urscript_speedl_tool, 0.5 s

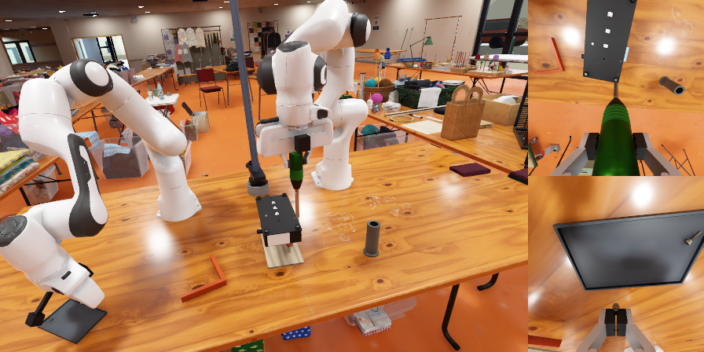R -528 593 566, 9 97 23, -89 -3 45, 2. L 62 304 714, 0 100 0, 95 0 33, 35. Camera 651, -3 43 90, 100 7 0

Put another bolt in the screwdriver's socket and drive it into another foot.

speedl(in_tool([-0.095, -0.059, -0.018, -0.10, -0.43, 1.14]), a=5) # right
rq_move(255) # right
speedl(in_tool([0.000, 0.000, 0.000, 0.00, 0.00, 0.00]), a=5) # left
rq_move(174) # left
